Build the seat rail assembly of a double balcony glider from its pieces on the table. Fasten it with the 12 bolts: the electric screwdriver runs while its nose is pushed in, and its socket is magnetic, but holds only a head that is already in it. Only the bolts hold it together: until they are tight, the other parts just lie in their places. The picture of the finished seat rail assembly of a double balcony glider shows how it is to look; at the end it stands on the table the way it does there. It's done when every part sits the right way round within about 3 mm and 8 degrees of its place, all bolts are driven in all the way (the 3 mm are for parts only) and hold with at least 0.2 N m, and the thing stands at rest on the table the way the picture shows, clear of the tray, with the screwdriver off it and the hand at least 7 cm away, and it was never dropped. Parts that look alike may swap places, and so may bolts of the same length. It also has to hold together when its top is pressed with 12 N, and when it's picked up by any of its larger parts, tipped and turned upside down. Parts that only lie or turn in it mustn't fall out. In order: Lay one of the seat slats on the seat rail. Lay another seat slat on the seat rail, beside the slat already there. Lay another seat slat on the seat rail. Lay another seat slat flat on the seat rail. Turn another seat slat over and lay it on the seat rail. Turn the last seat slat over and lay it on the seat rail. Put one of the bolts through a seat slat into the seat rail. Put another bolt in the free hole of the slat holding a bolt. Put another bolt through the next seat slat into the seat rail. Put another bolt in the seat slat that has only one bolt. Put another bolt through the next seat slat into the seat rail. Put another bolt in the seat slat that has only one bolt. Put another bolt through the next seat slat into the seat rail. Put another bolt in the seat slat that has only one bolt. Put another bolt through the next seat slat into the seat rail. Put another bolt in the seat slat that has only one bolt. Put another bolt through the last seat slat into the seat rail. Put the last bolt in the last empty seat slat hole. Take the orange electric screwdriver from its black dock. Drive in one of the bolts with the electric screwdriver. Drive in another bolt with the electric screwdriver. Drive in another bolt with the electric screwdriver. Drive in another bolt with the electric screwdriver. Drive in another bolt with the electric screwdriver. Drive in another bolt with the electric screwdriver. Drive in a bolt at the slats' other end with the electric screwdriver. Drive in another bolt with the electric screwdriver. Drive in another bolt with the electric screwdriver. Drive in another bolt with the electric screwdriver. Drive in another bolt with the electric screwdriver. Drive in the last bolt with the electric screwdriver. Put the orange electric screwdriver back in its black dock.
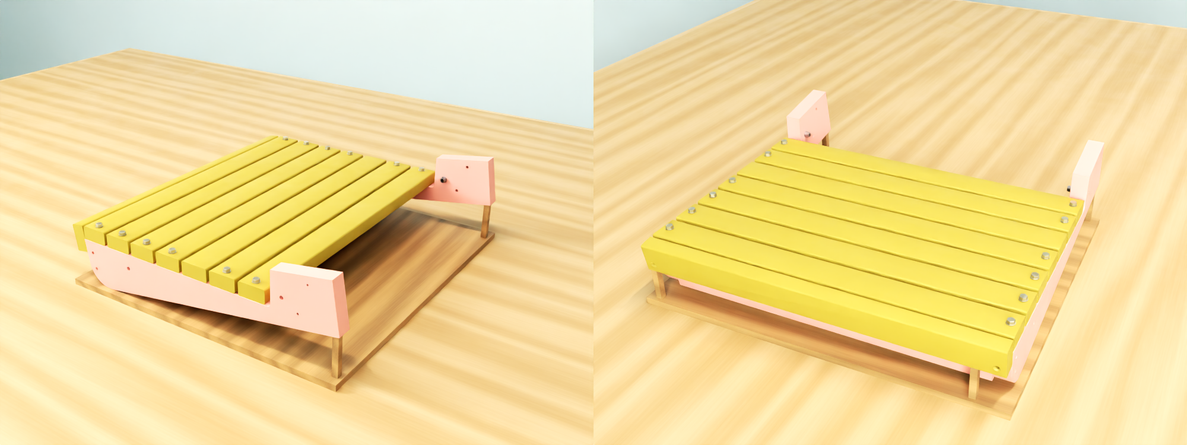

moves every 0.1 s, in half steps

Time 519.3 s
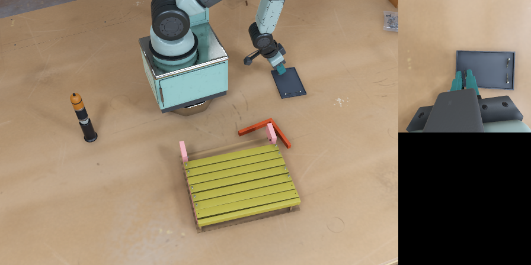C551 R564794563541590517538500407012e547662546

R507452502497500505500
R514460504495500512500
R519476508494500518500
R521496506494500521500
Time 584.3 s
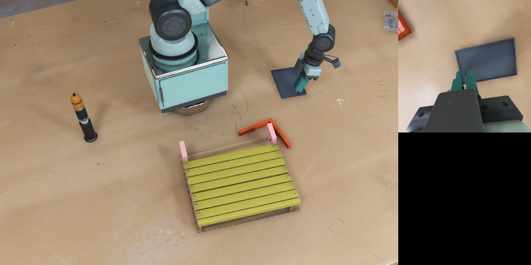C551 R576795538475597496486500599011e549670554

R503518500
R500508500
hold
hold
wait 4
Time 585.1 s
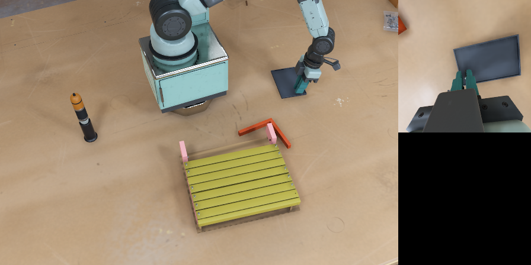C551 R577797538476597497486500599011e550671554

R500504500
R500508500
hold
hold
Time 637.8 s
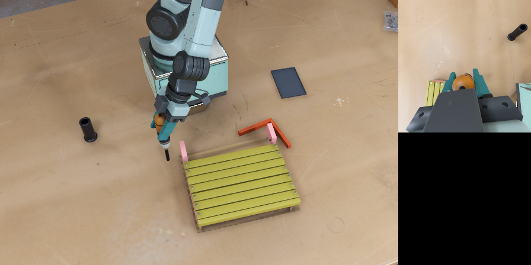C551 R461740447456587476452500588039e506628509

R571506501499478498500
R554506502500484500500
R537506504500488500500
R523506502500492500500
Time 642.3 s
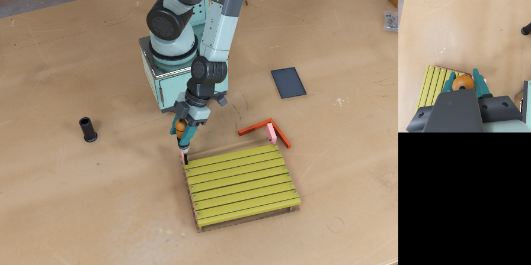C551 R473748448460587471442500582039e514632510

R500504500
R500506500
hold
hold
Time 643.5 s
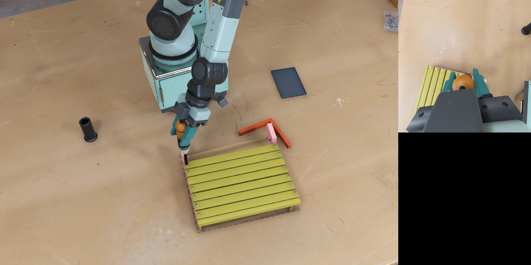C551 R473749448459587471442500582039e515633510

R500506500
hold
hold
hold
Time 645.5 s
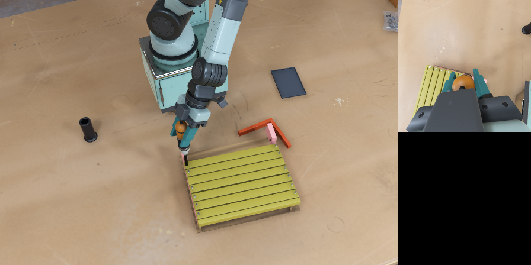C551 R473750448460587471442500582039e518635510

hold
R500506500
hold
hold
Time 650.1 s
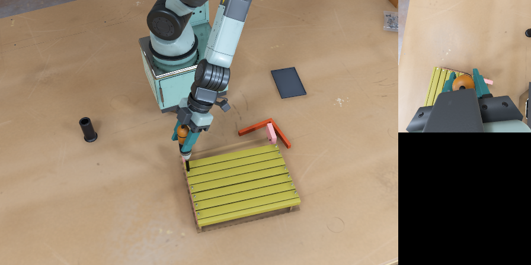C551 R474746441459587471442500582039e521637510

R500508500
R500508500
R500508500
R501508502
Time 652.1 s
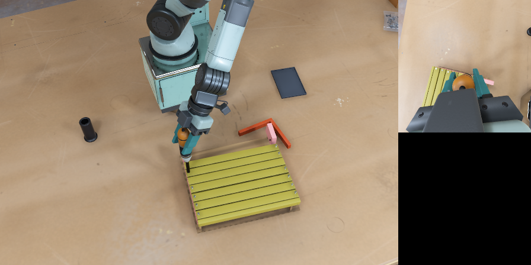C551 R474749441459587471442500582039e521638507

hold
hold
hold
Re512510498
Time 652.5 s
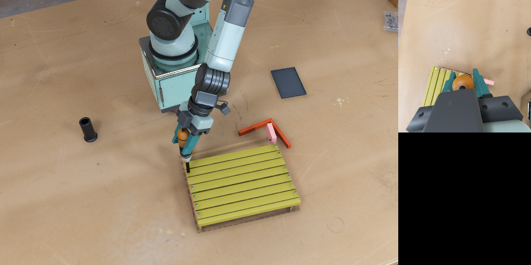C551 R474749441459587471442500582039e521638507

hold
R500506500
hold
R500506500
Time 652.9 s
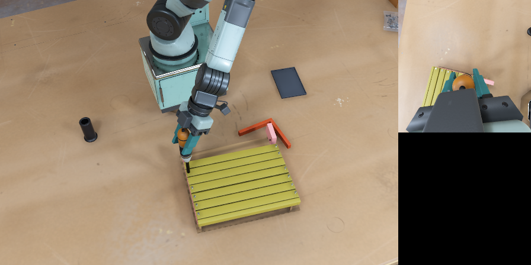C551 R474750441459587471442500582039e523639508

hold
R500506500
hold
R500506500
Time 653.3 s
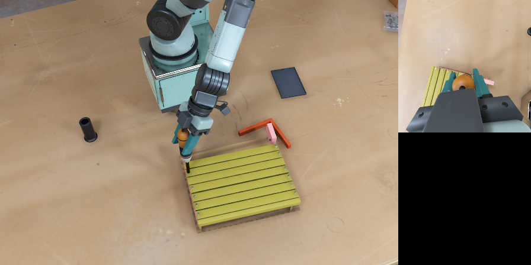C551 R474750441459587471442500582039e523639507

hold
R500508500
hold
R500506500
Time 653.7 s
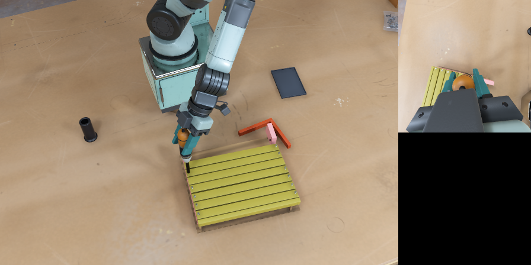C551 R474750441459587471442500582039e523640507

hold
hold
R500506500
hold
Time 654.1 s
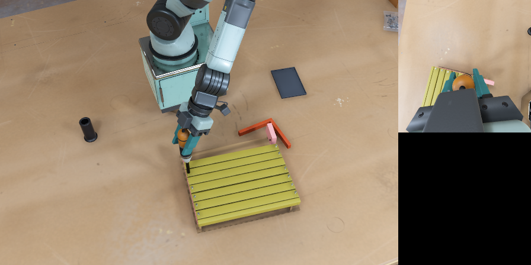C551 R474750441459587471442500582039e523640507

R500506500
hold
R500508500
hold
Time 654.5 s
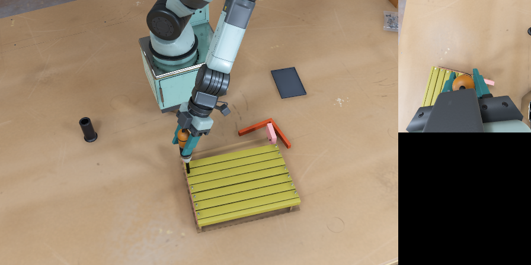C551 R474750441459587471442500582039e523640507

R500506500
hold
hold
R500506500
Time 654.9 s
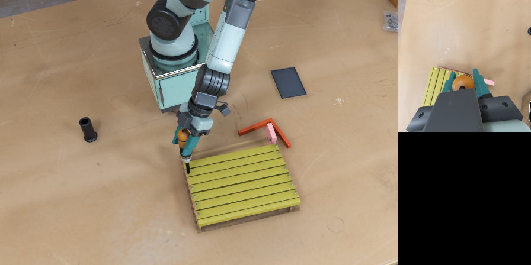C551 R474751441459587471442500582039e523640507

hold
R500506500
R500508500
hold
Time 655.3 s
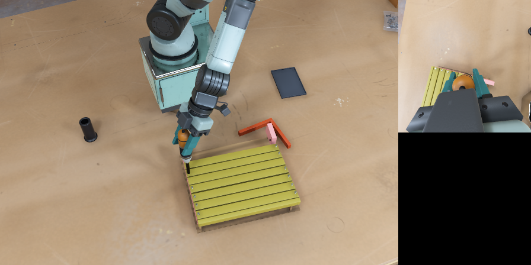C551 R474751441459587471442500581039e523640507

R500506500
hold
hold
hold
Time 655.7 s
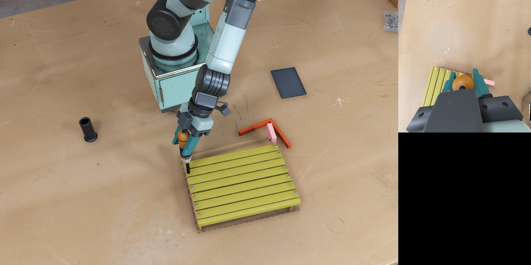C551 R474751441459587471442500582039e523640507

hold
hold
hold
hold
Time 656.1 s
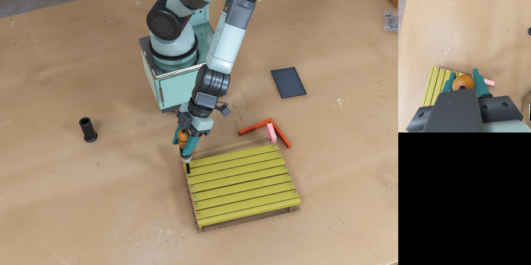C551 R474751441459587471442500582039e523640507

hold
Re507508496
hold
R500504500
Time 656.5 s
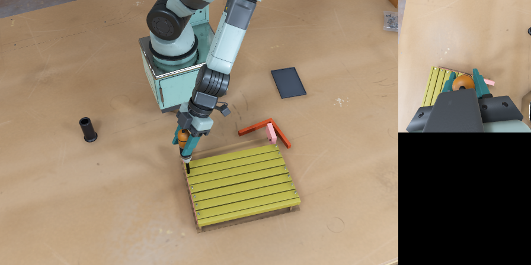C551 R474751441459587471442500582039e524641507

R500488500500500500500
R500474500
R500470497
R502470490
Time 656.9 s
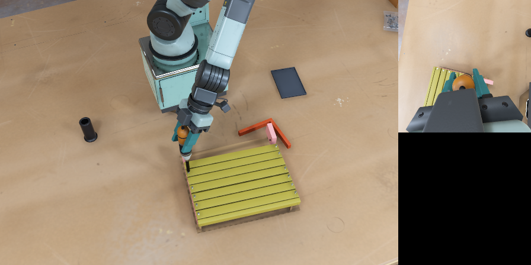C551 R474746440459587471442500582039e523639510

R505480478
R508490465
R510496458
R510498456
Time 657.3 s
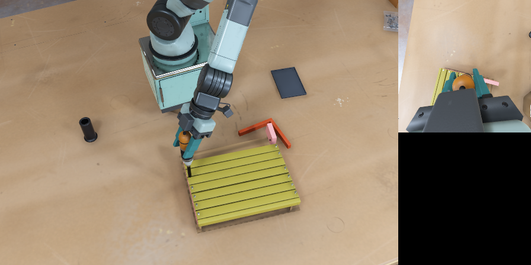C551 R476744433459587472442500582039e524640507

R508498460
R508498462
R507504476
R504508489
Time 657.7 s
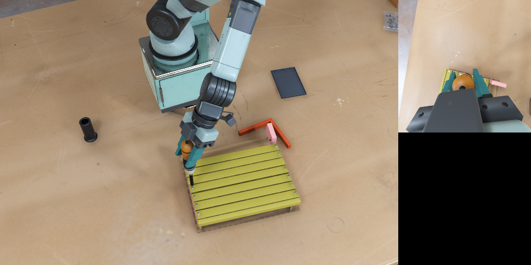C551 R478745426459587472442499582039e524643503

hold
hold
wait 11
R502500499
R502504499
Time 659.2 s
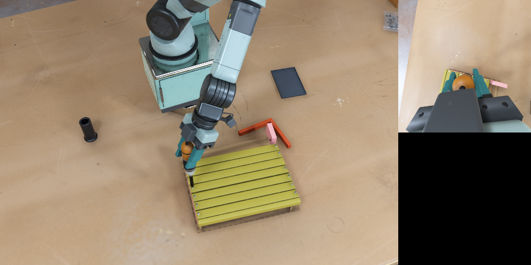C551 R478746426459587471442500582039e524644502

R502506499
R500508500
R500510500
R500510500
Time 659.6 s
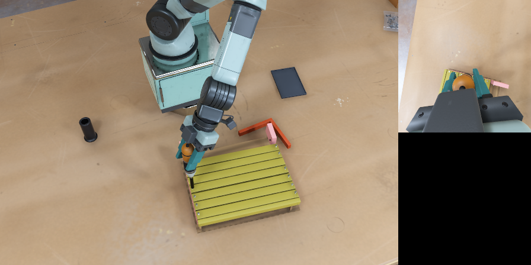C551 R478748426459587471442500582039e525645501

R500510500
hold
hold
R501506502
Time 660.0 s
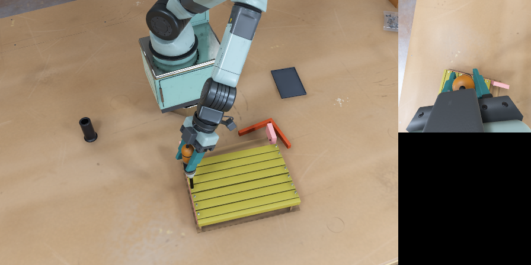C551 R477748426459587471442499582039e525645500

R501508502
hold
hold
hold
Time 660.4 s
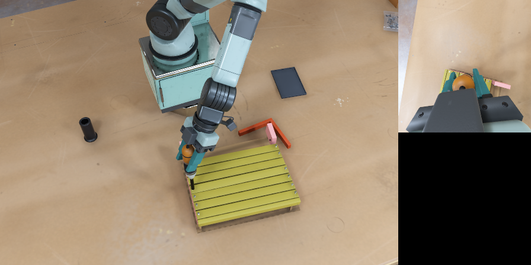C551 R478749425459586470442501582039e525645500

R498508504
hold
R498508504
R498508504
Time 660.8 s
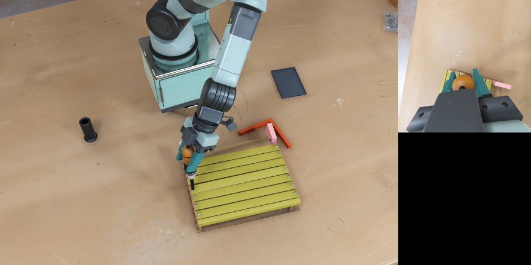C551 R478749425460586470442501582039e525645500

hold
R498510504
hold
hold
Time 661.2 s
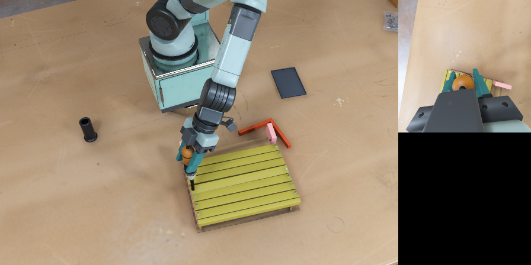C551 R478749425460586470442502582039e525645500

hold
hold
hold
hold
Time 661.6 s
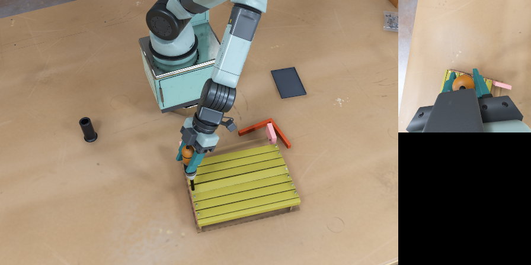C551 R478749425460586470442501582039e525645500

R499508506
hold
hold
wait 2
R498506504
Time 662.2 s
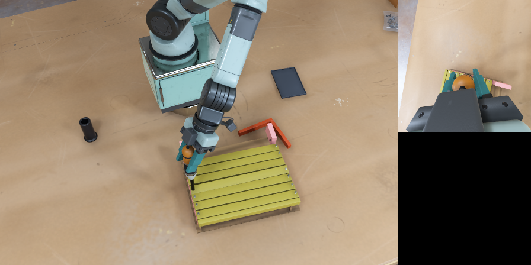C551 R478749425459586470442501582039e525645500

R500494503503500500500
R500480500500500500500
R500474500
R500470500502500499500
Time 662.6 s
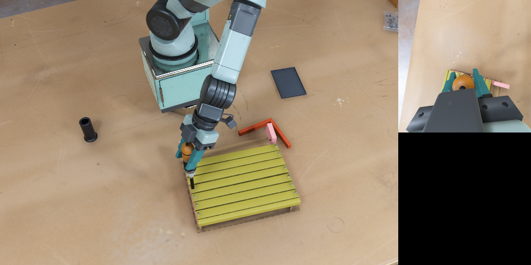C551 R478745425460586470442501582039e525644502

R500476503503500500500
R500482503
R500492503501500502500
hold
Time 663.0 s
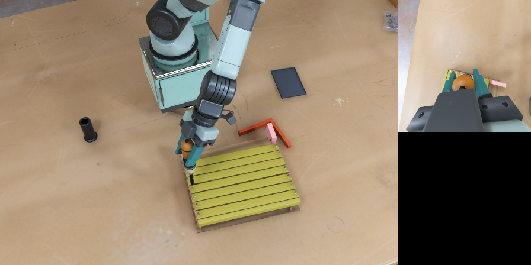C551 R478742426459587472442500582039e524642504

hold
hold
hold
hold
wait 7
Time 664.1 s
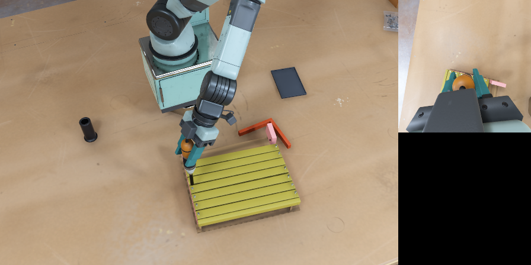C551 R478742426459587471442500582039e524642503

R500502500
R498510501
R500514503
R501512502
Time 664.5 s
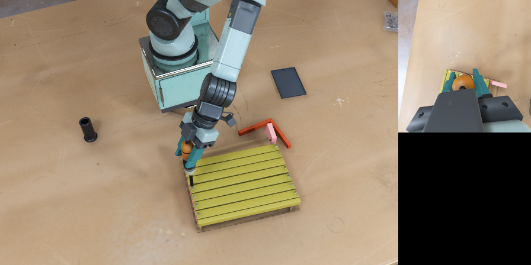C551 R478745426459587471442499582039e524643503

R500506500
R500502500
hold
hold
hold
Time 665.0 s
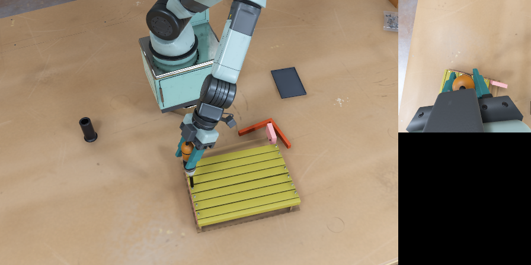C551 R477746426459587471442500582039e525644502

Re493496498
hold
hold
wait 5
R500500500
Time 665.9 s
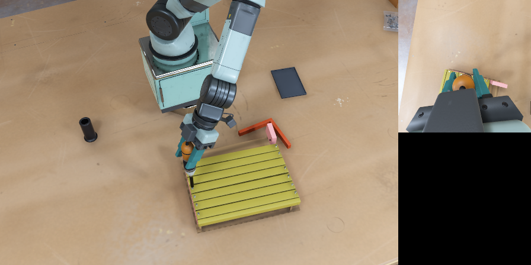C551 R477746426459587472442499582039e524643502

R500502500
R500504500
hold
R500502500
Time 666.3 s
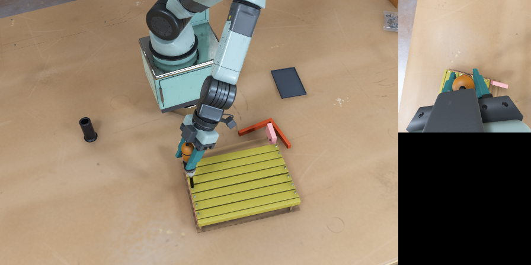C551 R478747426459587471442500582039e524644501

R500502500
R501502502
R501502502
R500502500
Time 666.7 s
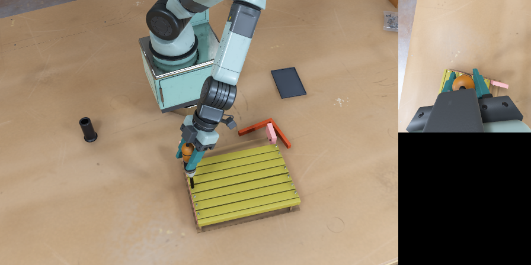C551 R478747426459587471442500582039e524644501

hold
R501498502
hold
R500498500
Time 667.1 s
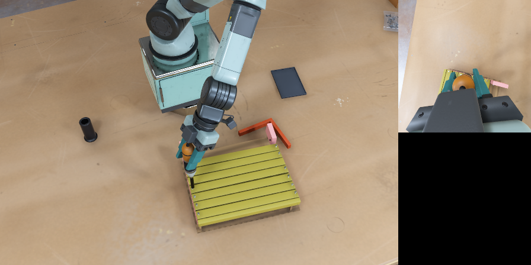C551 R478747426459587471442500582039e524644501

hold
hold
hold
R502498499
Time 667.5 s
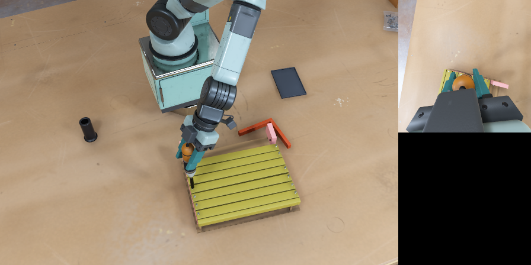C551 R478747426459587471442500582039e524644501

R500500497
R500500497
R503500500
R504500502
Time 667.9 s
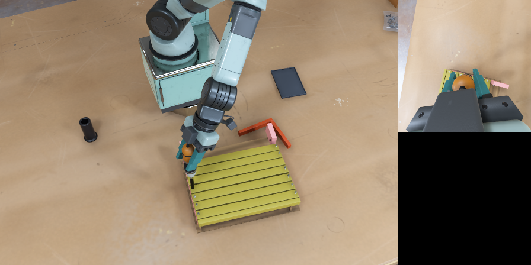C551 R478748426459586471442499582039e524644501

R501500504
hold
R498498501
R497500500
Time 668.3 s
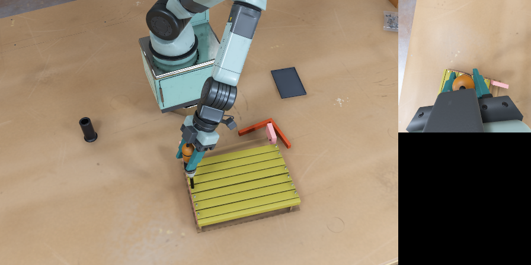C551 R478748426459587471442499582039e525644501

R497502497
hold
hold
R502500499
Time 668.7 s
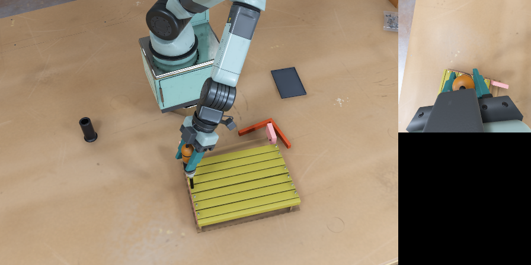C551 R477748426459587472442499582039e524644500

hold
R503500500
hold
hold
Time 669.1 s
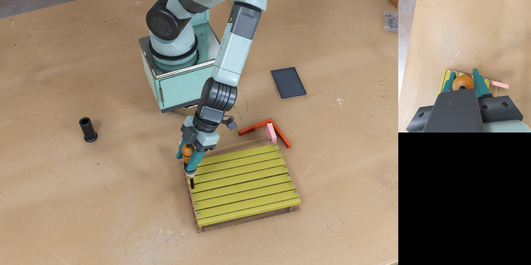C551 R478748426459587472442499582039e525645501

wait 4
R500498500
hold
hold
hold
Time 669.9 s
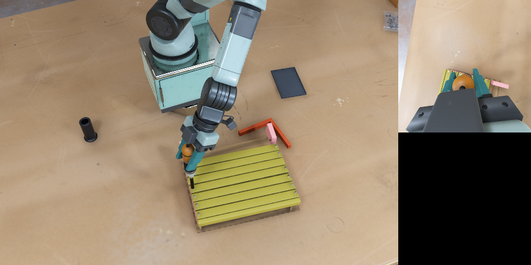C551 R478748426459587472442499582039e524644500

hold
hold
hold
R500500500
R500504500
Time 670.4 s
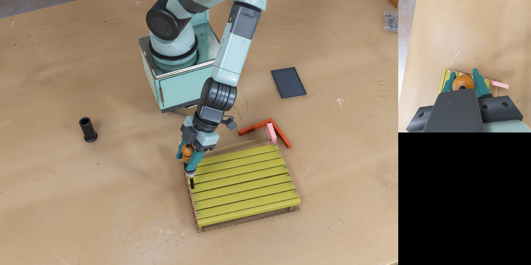C551 R478748426459587472442499582039e524644500

R500510500
hold
hold
R502506499
